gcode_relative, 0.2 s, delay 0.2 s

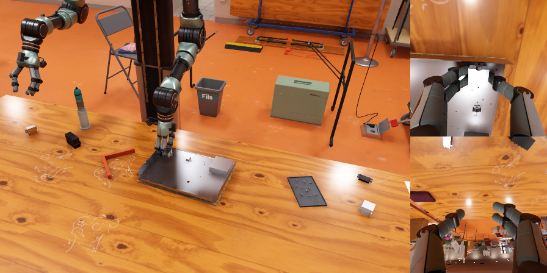R 422 -300 252, 57 0 -82, 0 100 0, 50, tips 0 -34 146, 12 33 146, -12 33 147. L 329 239 31, 4 -2 -100, -100 7 -4, 28, tips 0 22 145, 12 -23 146, -12 -23 146. Base. Camera 1278 705 827, -78 -25 -57, -32 95 2

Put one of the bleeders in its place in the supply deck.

T1 G91 G1 X0.0 Y0.0 Z0.0 A0.0 B0.0 C0.0 S49.6
T2 G91 G1 X0.0 Y0.0 Z0.0 A0.0 B0.0 C0.0 S38.7
T2 M100 (thumb) 0.0 1.5 0.2
